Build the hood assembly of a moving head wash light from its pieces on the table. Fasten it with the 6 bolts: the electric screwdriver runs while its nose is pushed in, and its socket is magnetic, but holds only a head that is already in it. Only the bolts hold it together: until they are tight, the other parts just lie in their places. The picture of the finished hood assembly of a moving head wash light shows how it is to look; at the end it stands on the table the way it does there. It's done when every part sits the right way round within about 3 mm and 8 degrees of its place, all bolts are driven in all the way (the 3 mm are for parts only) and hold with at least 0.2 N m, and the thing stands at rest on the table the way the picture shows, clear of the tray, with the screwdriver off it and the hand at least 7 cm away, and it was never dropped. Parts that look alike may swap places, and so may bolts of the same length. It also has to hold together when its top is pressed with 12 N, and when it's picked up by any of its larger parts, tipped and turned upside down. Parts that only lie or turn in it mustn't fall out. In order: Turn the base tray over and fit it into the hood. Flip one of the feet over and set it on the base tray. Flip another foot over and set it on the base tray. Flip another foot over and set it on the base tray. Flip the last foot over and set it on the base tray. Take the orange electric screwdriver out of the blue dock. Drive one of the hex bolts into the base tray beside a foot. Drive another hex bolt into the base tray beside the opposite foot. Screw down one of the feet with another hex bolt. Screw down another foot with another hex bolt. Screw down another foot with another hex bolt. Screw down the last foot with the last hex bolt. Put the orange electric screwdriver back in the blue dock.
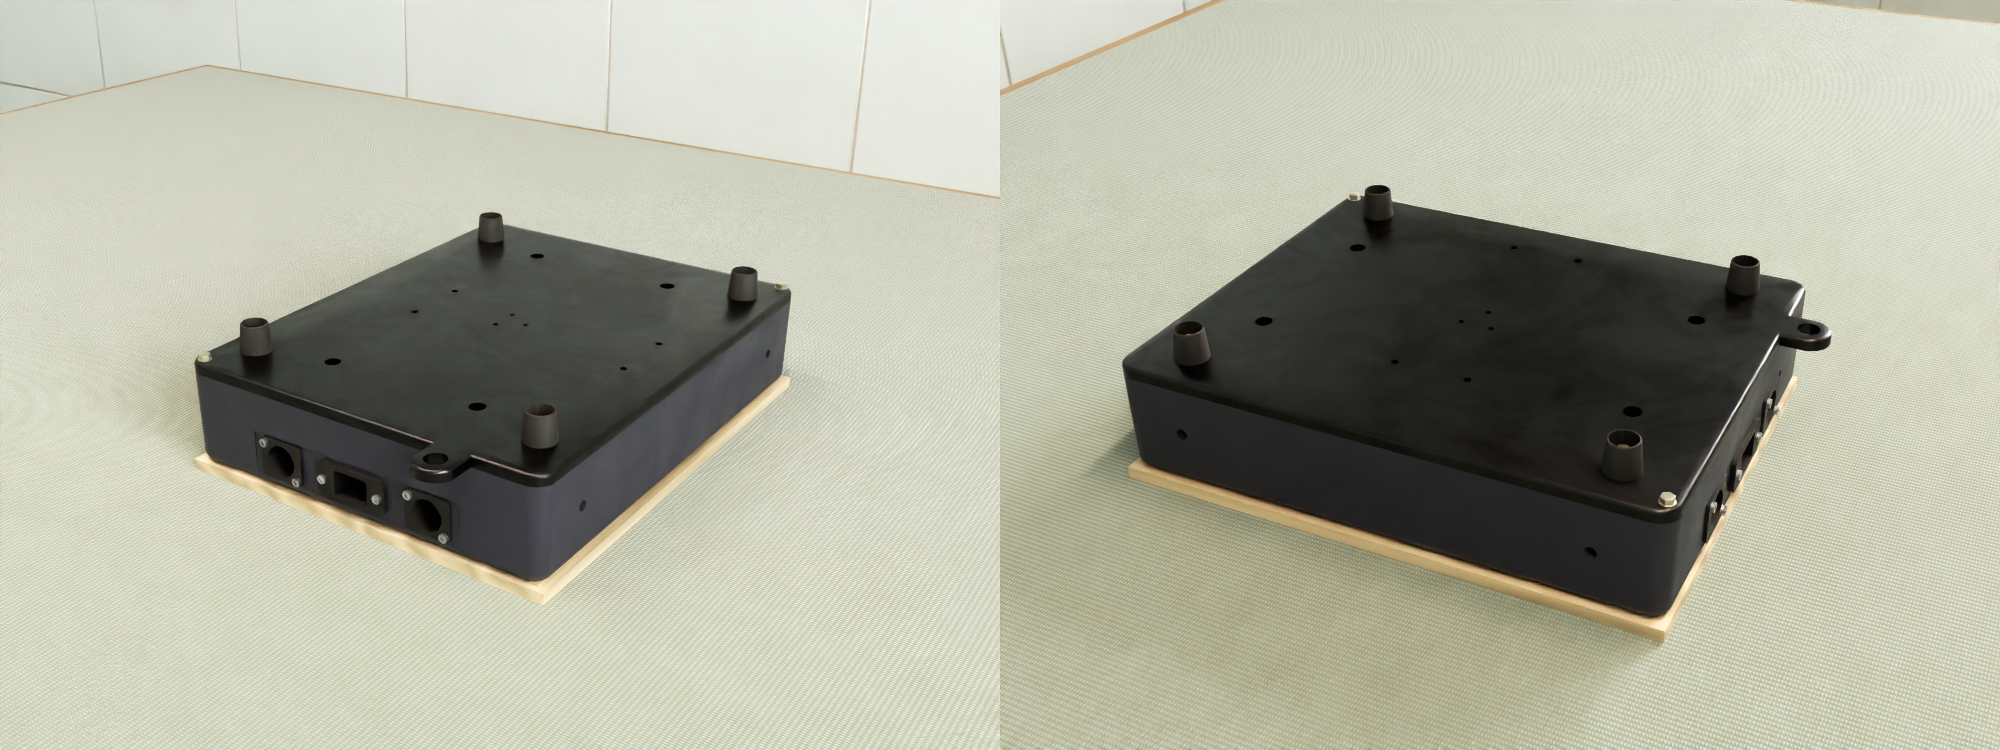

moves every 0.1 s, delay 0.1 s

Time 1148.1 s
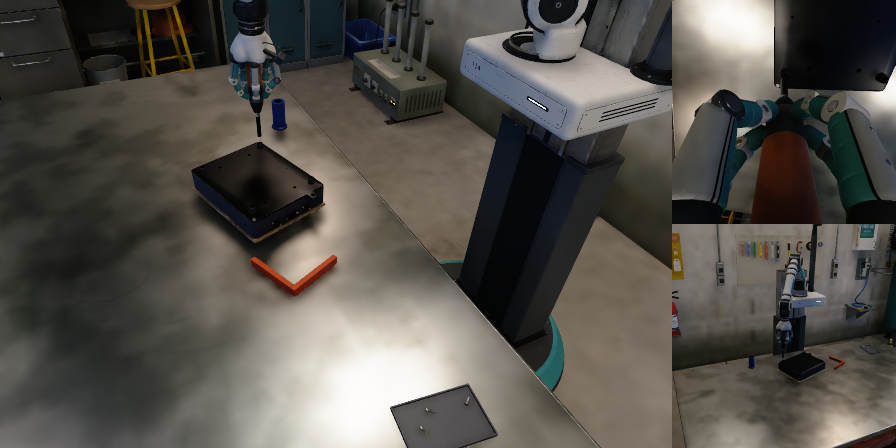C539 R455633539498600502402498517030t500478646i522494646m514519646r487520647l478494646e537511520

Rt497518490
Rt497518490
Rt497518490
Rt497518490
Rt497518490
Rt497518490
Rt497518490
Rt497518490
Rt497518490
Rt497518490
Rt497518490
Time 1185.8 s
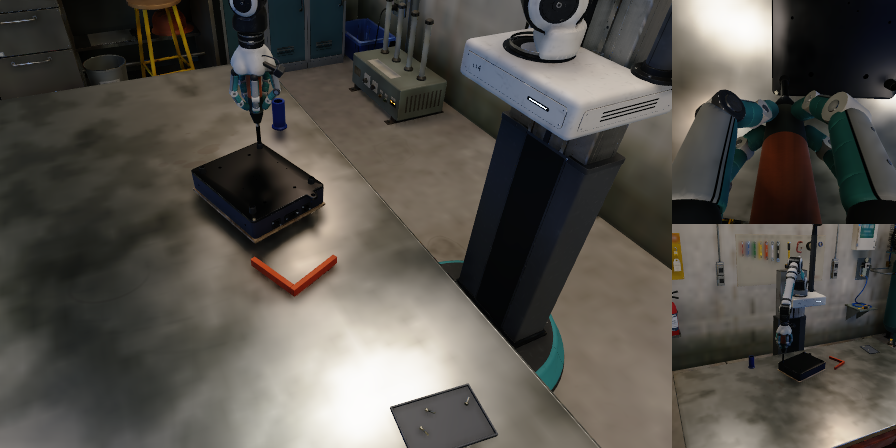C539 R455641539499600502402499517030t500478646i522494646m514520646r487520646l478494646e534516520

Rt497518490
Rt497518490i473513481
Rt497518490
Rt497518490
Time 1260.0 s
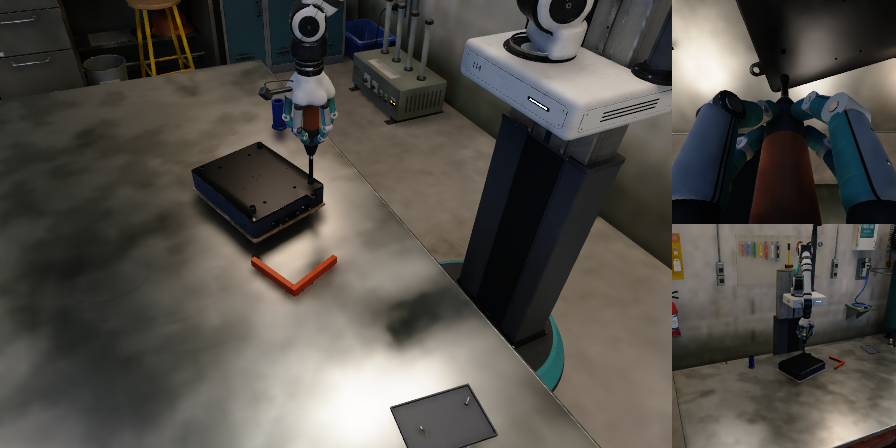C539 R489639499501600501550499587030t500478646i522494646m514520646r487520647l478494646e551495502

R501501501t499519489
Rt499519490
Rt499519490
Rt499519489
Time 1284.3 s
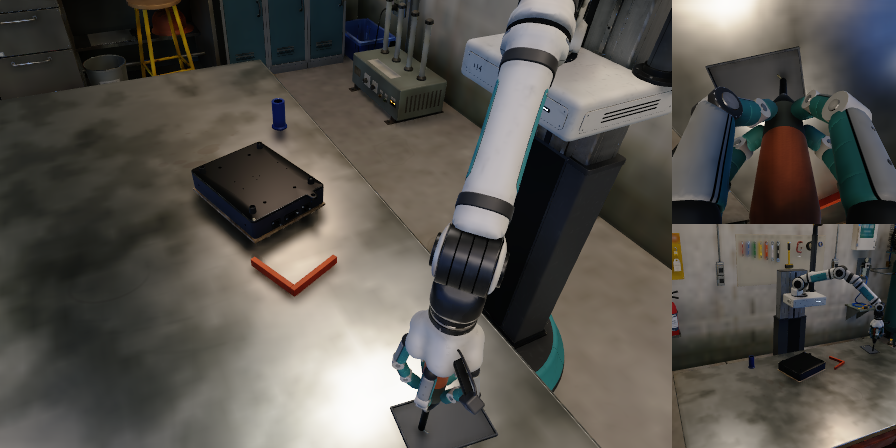C539 R537655352499600500433500574029t500476645i522493646m513518646r487518646l478493646e572533429

Rt501522487
Rt501522487
Rt501522487
Rt501522487
Rt501522487
Rt501522487l529511481
Rt501522487
Rt501522487
Rt501522487
Rt501522487
Rt501522487
Rt501522487
Rt501522487
Rt501522487
Rt501522487
Rt501522487
Rt501522487
Rt501522487i474508485
Rt501522487
Rt501522487
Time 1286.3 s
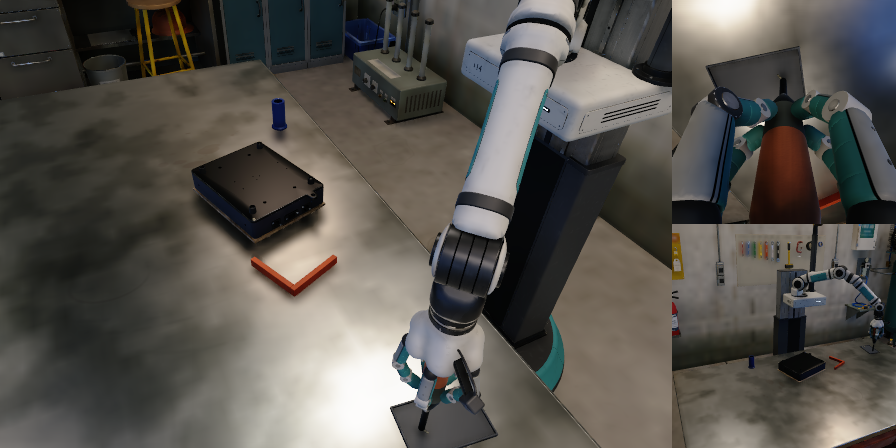C539 R537655352499600500433500574029t500476645i522493646m513518646r487518646l478493646e572533429

Rt501522487
Rt501522487i474509484r520473477
Rt501522487
Rt501522487
Rt501522487
Rt501522487
Rt501522487
Rt501522487
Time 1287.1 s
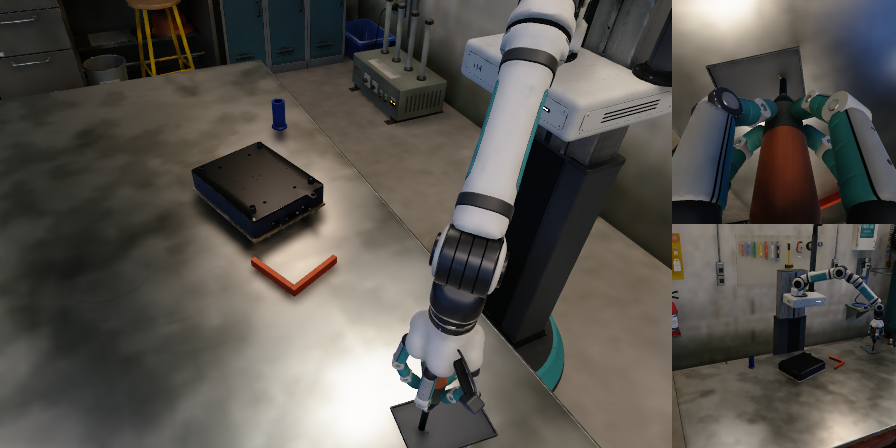C539 R537655352499600500433500574029t500476645i522493646m513518646r487518646l478493646e572533429

Rt501522487
Rt501522487
Rt501522487
Rt501522487
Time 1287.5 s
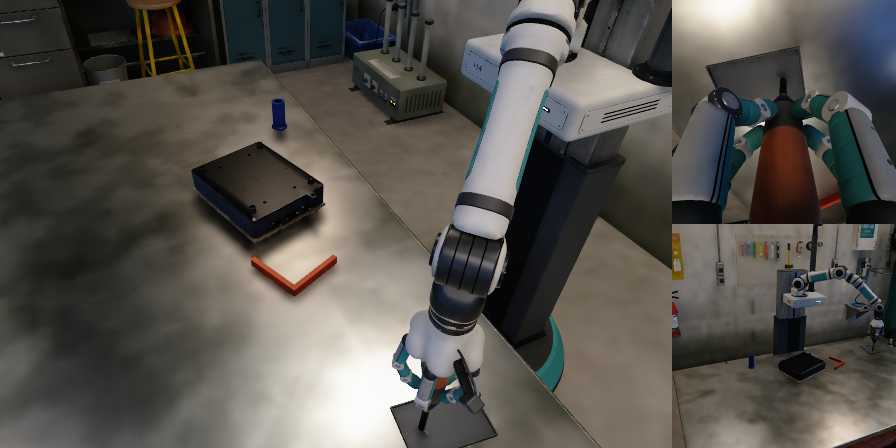C539 R537655352499600500433500574029t500476645i522493646m513518646r487518646l478493646e572533429

Rt501522487
Rt501522487
Rt501522487
Rt501522487
Rt501522487
Rt501522487
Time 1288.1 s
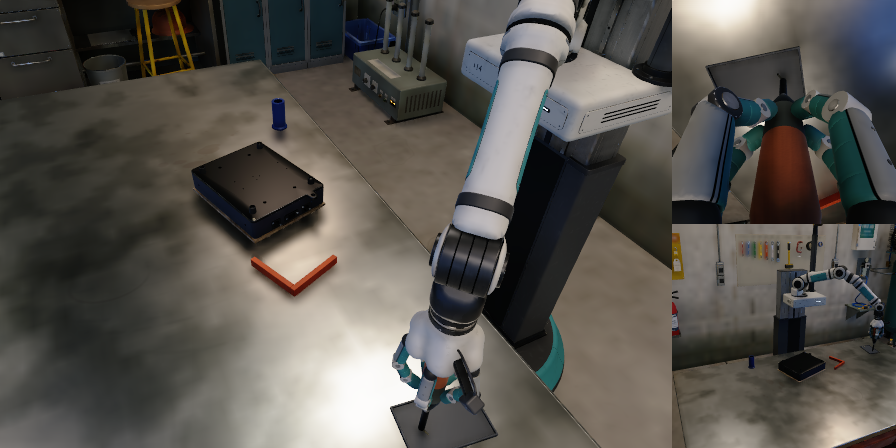C539 R537655352499600500433500574029t500476645i522493646m513518646r487518646l478493646e572533429

Rt501522487
Rt501522487
Rt501522487
Rt501522487
Rt501522487i475509485
Rt501522487
Rt501522487
R502499501t501522487
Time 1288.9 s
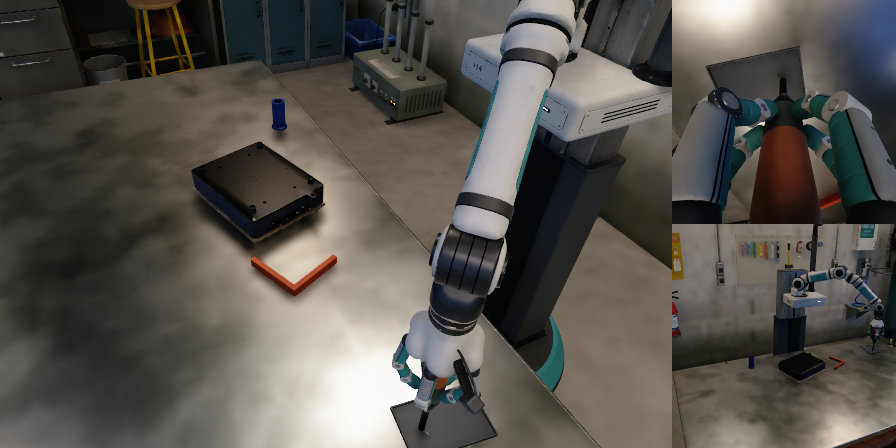C539 R537655352499600500433500574029t500476645i522493646m513518646r487518646l478493646e572533429

R504499502t501522487
R508498502500501500500t501522487
R511498502t501523487l529510481
R513498502500502500500t501523487
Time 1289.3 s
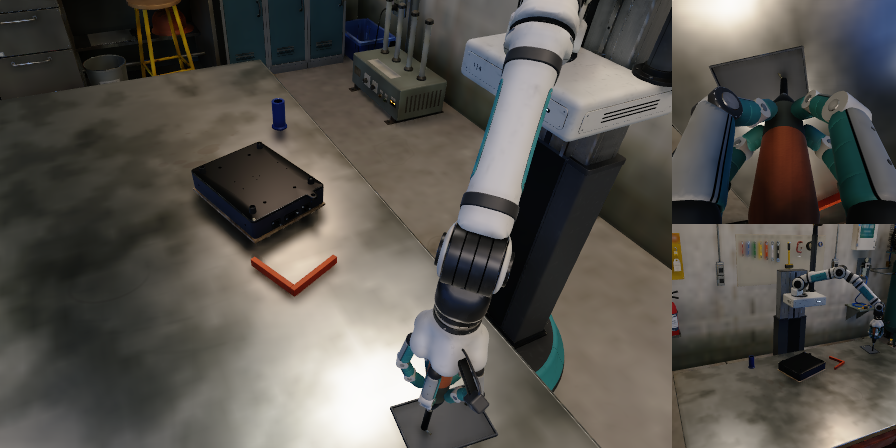C539 R539655352499600500434500575029t500476645i522493646m513518646r487518646l478493646e573532428

R513499503t501523487
R513499503500502500500t501523486
R513499503500502499500t501523486
R514498503500502499500t501523486r519473477
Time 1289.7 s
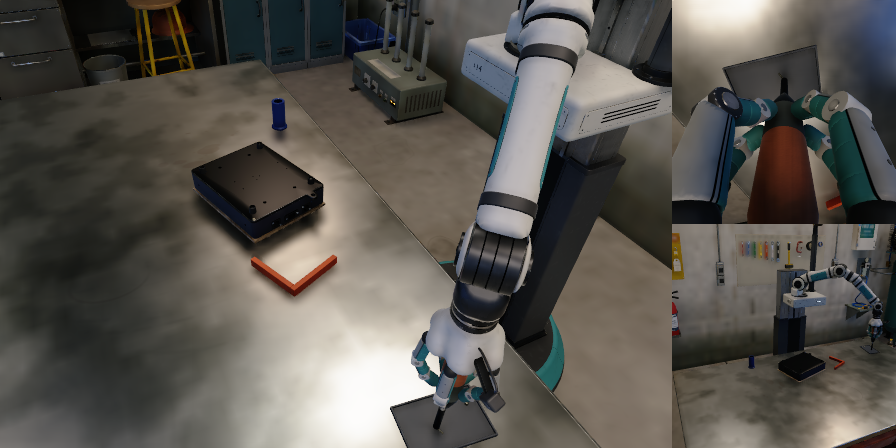C539 R544655353499600500436499577029t500476645i522493646m513518646r487518646l478493646e575530428

R514498503500502500500t501523486
R514499504500502500500t501523486
R513499504500502500500t501523486l529511481
R514498503500502500500t501523486
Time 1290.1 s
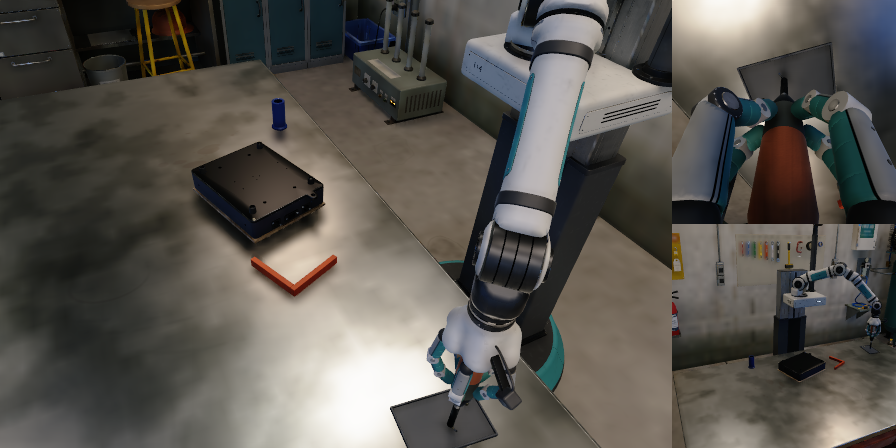C539 R550655353499600500438500579029t500476645i522493646m513518646r487518646l478493646e578528428

R514498502500502500500t501523486
R514499503500502499500t501523486
R514498503499503499500t501523486
R514498503t501523486
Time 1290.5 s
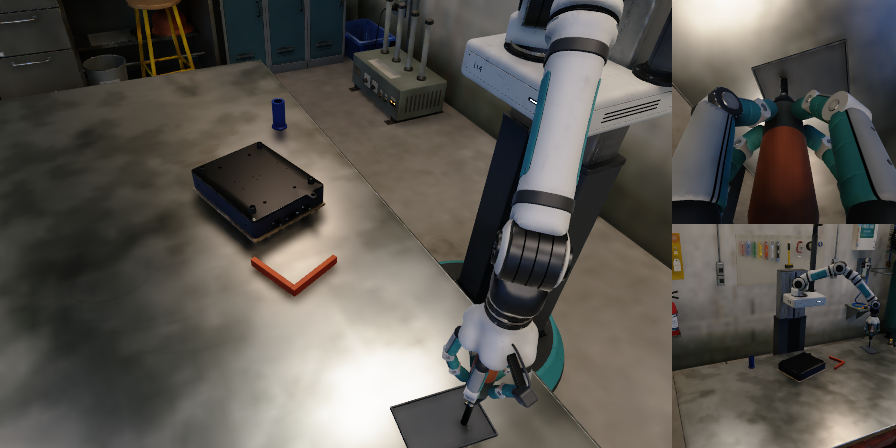C539 R555655354499600500441500580029t500476645i522493646m513518646r487518646l478493646e581526428

R514498502500502500500t501523486
R514499502t501523486
R513499503t501523486
R509499503t501523486
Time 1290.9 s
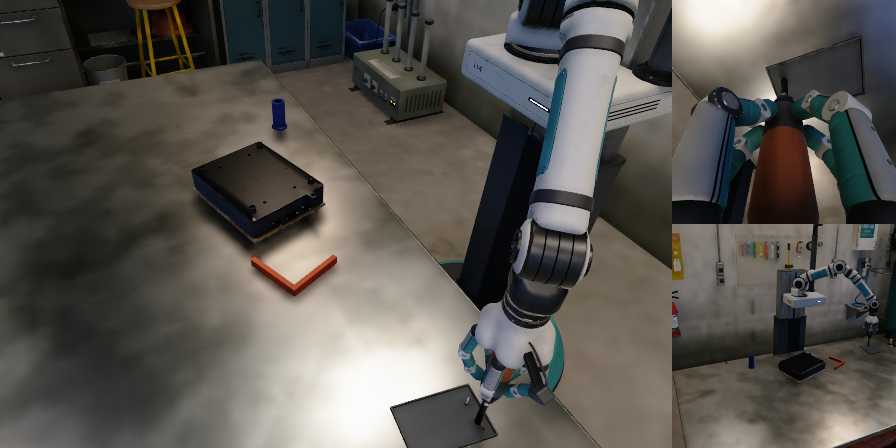C539 R561655355499600499443500582029t500476645i522493646m513518646r487518646l478493646e583524428

R504499502t501523486
Rt501523486
Rt501523486
Rt501523486
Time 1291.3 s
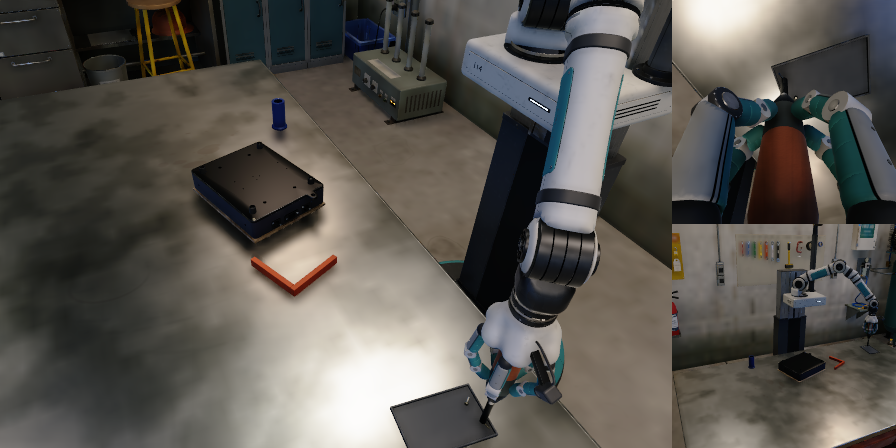C539 R563655355499600499443500582029t500476645i522493646m513518646r487518646l478493646e584523429

Rt501523486
Rt501523486
Rt501523486
Rt501523486
Rt501523486
Rt501523486
Rt501523486
Rt501523486
Rt501523486
Rt501523486
Rt501523486r520473477
Rt501523486
Rt501523486
Rt501523486
Rt501523486
Rt501523486
Rt501523486
Rt501523486
Rt501523486
Rt501523486l529510481
Rt501523486
Rt501523486
Rt501523486
Rt501523486
Rt501523486
Rt501523486
Rt501523486
Rt501523486
Rt501523486
Rt501523486
Rt501523486
Rt501523486
Rt501523486
R503499499t501523486
R505499497500498500500t501523486
R506499497t501523486
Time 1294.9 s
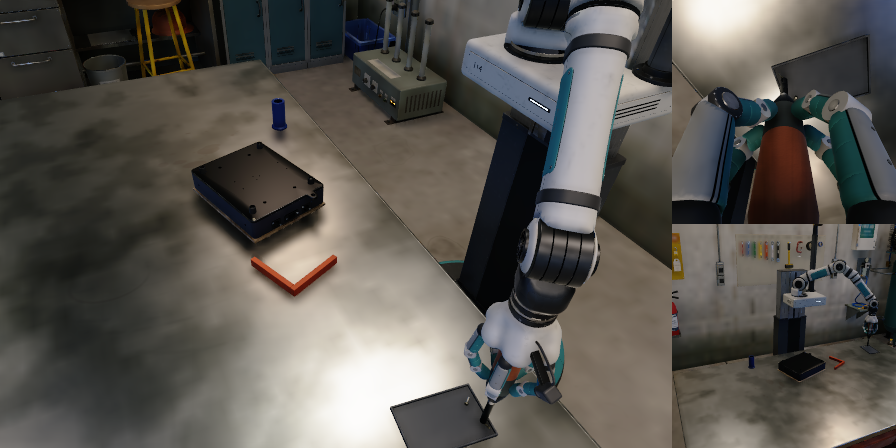C539 R563655354499600500442500582029t500476645i522493646m513518646r487518646l478493646e585524428

R506499498t501523486
R505498500t501523486
R504497501t501523486m481476480
R502496501t501523486i475508485l529511481
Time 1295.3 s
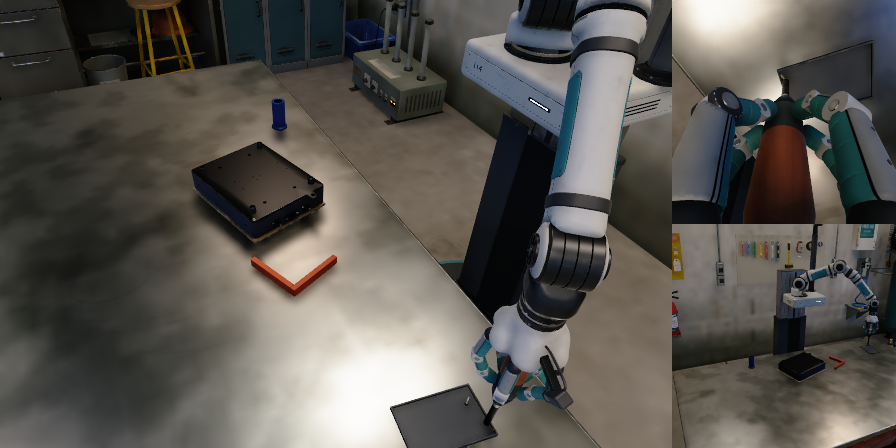C539 R565655353499600500441499581029t500476645i522493646m513518646r487518646l478493646e586524428

R501495500t501523486
R501492500t501523486
R501490501t501523486
R498492503499498497500t501523486r519473477
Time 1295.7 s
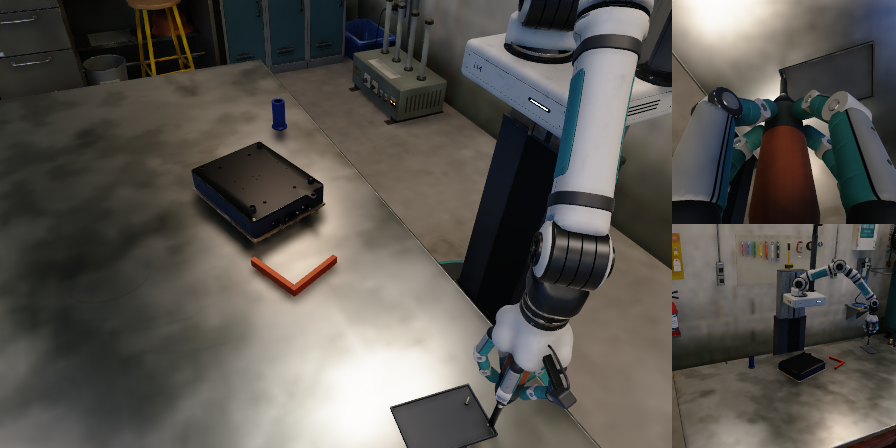C539 R566654353499600500441500581029t500476645i522493646m513518646r487518646l478493646e586523428

R493495503499496495500t501523486
R488497504498494492500t501523486
R486498504497493490500t501523486
R483499507495491487500t501523486
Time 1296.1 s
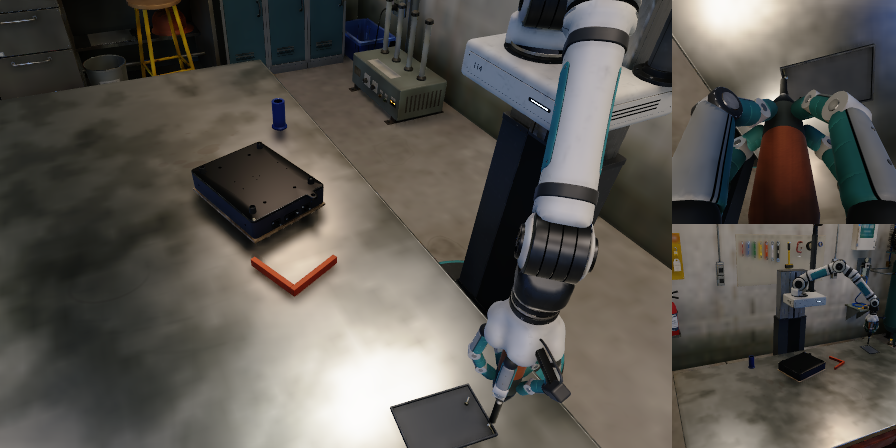C539 R563652354508600498436507577029t500476645i522493646m513518646r487518646l478493646e581523430

R480501509493489485500t501523486
R478503512491489484500t501523486
R478504514488489485500t501523486
R479505517485490485500t501523486
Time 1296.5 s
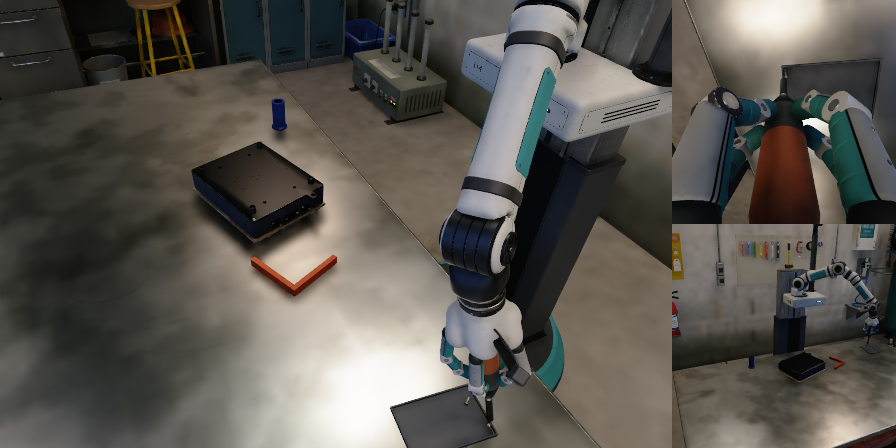C539 R556653357527596492430525566029t500476645i522493646m513518646r487518646l478493646e572526432

R480507519484491486500t501523486
R481508520482492487500t501523486
R483510520480494489500t501523486
R485511521478496491500t501523486
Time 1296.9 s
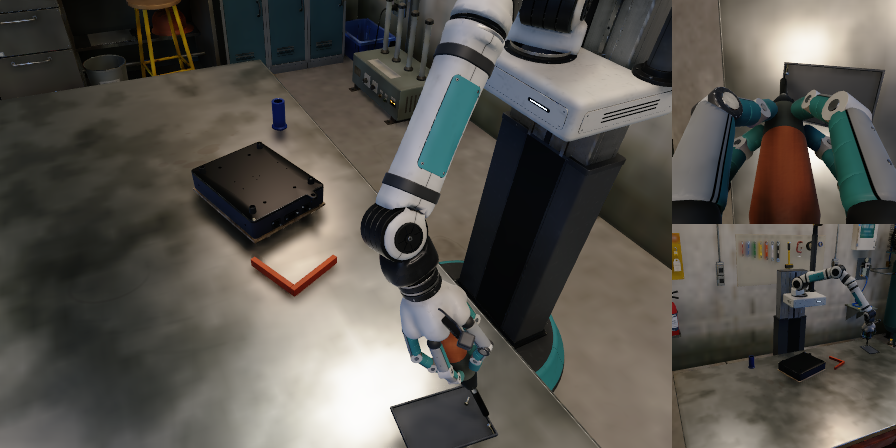C539 R548657363548584477430553547029t500476645i522493646m513518646r487518646l478493646e559531437

R489513522478497492500t501523486
R493513522477498494500t501523486
R496514522476500497500t501523486
R499513523476502499500t501523486m481475480
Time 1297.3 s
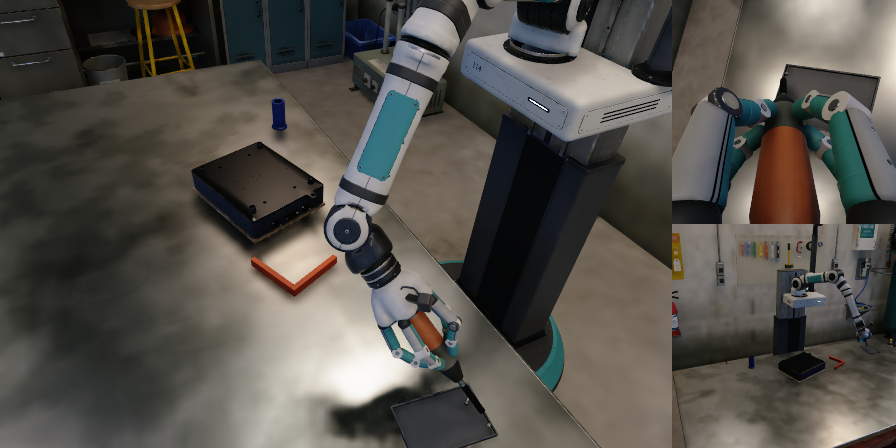C539 R543662371559567455436573524029t500477645i522493646m513519646r487518646l478493646e548538443

R502513523477504501500t501523486
R504512520479505503500t501523486
R506512517482505505500t501523486
R505511511488504505500t501523486
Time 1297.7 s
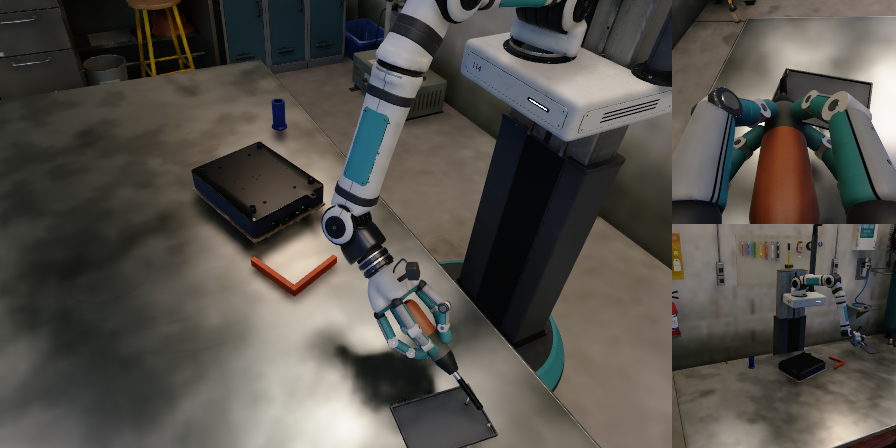C539 R543668379556548433436577501029t500477645i522494646m513519646r487518646l478493646e540545449

R503509505493502503500t501523486
R502505502t501523486
Rt501523486
R501499502500500501500t501523486
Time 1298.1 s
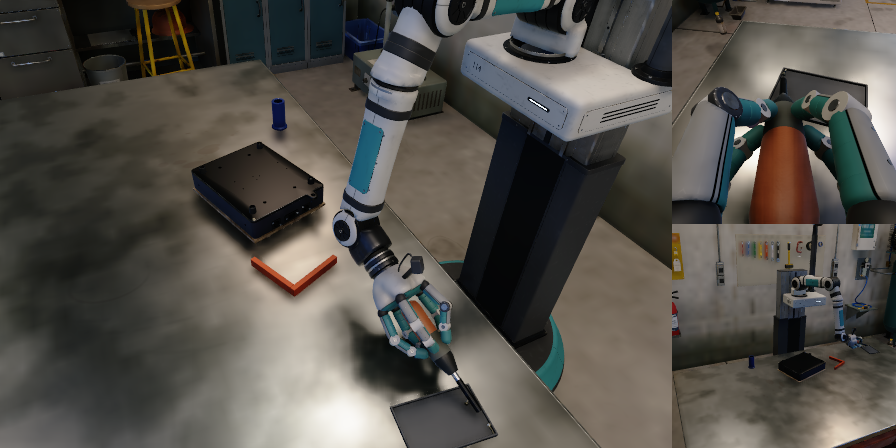C539 R545672381552541425433574494029t500477645i522494646m513519646r487518646l478493646e538550450

Rt501523486
Rt501523486
R500498501t501523486i475507486
Rt501523486
Rt501523486
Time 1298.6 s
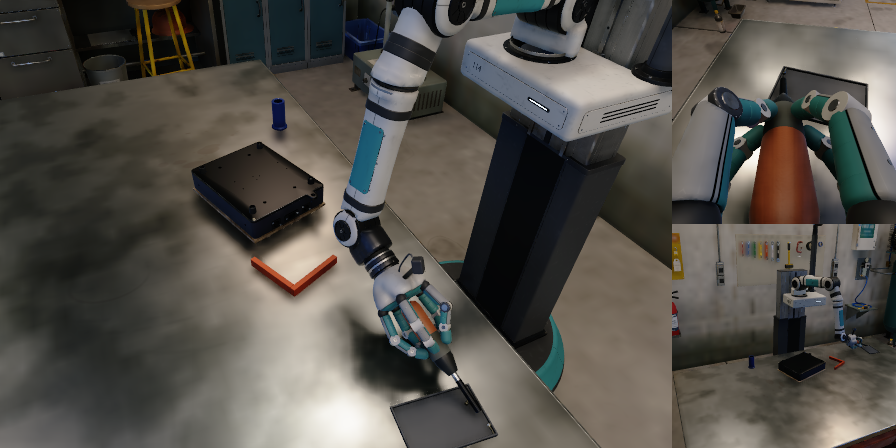C539 R545672382551542425432573494029t500477645i522493646m513519646r487518646l478493646e538550450

Rt501523486
Rt501523486m482475480
Rt501523486
Rt501523486
Rt501523486
Rt501523486
Rt502523486
Rt502523486
Rt502523486
Rt502523486
Rt502523486
Rt502523486
Rt502523486
Rt502523486
Rt502523486
Rt502523486
Rt502523486r518472477
Rt502523486
Rt502523486
Rt502523486
Rt502523486
Rt502523486
Rt502523486
Rt502523486
Rt502523486
Rt502523486
Rt502523486
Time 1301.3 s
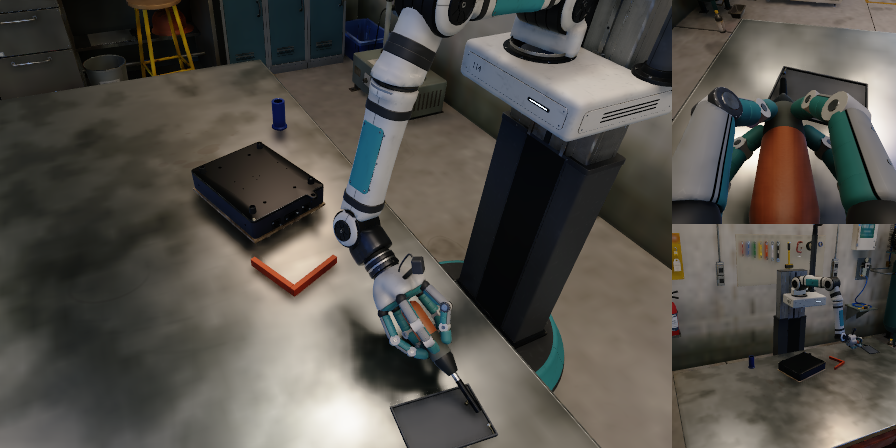C539 R545672382551542425432573494029t500477645i522493646m513518646r487518646l478493646e538550450

Rt502523486
R501498499t502523486
R503499496t502523486
R504500494t502523486
R504502495t502523486
R504502496t502523486
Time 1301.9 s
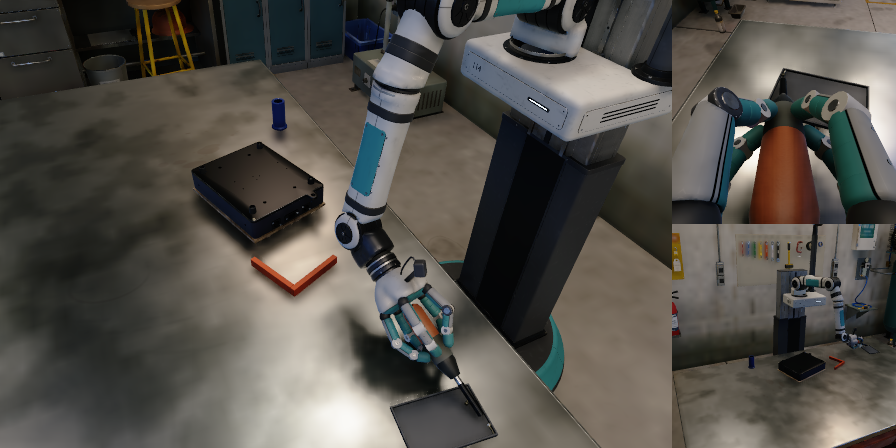C539 R546673380551542425432573494029t500477645i522493646m513518646r487518646l478493646e539550449

R505501497t502523486
R505500497t502523486
R504499498t502523486
R502499498501501499500t502523486
